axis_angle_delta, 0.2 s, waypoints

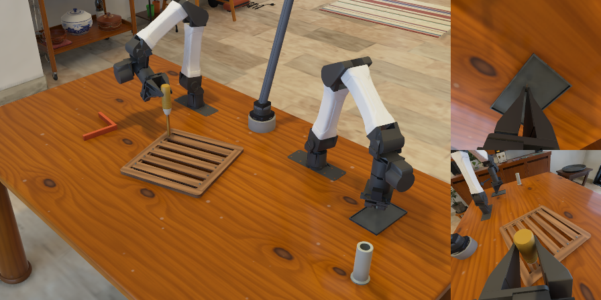R 297 -172 188, 14 91 -40, 99 -15 1, 31. L 130 576 23, 0 0 -100, -40 92 0, 6. Camera 1321 1198 1026, -58 -61 -54, -72 69 -2

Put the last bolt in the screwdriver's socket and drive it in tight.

right gripper: 2.1
left position: 0.0 0.1 -0.4; rotation: 0.03 -0.01 -1.00 3.1; gripper: 0.0
